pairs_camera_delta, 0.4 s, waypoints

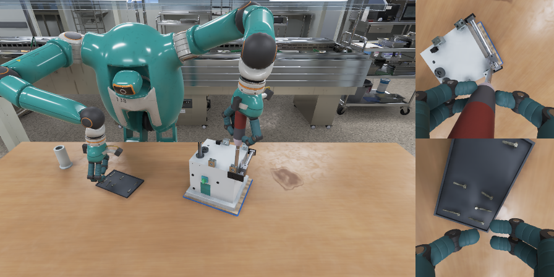R -385 138 835, -11 86 50, 3 51 -86, 12, tips 0 -15 129, 12 14 130, -12 14 131. L 87 -1 626, -8 77 63, 54 57 -62, 21, tips 0 19 129, 12 -17 130, -12 -21 130. Base. Camera 607, 0 -84 -54

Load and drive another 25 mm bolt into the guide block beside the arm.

R: position x=+5 y=+9 z=+6 rotation rx=-1.5 ry=-3.7 rz=-1.2 grip=-1 thumb thumb_x=+0 thumb_y=+1 thumb_z=+0 index index_x=+0 index_y=-1 index_z=+0 middle middle_x=+0 middle_y=-1 middle_z=+0 | L: position x=-1 y=+2 z=+0 rotation rx=+0.1 ry=+0.0 rz=+0.1 grip=-15 thumb thumb_x=+0 thumb_y=-12 thumb_z=-6 index index_x=+0 index_y=+12 index_z=-6 middle middle_x=+0 middle_y=+11 middle_z=-6 | base forward=+0 left=+0 turn_left=+0.0
